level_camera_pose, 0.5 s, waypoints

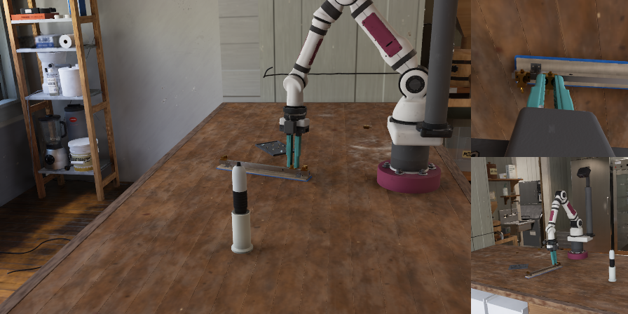R 155 474 1376, -4 100 -8, -86 0 50, 11. Camera 516, -1 31 95, 100 4 0
R539618594496600492414500550011

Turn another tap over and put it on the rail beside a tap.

R539619594496600493414500551007
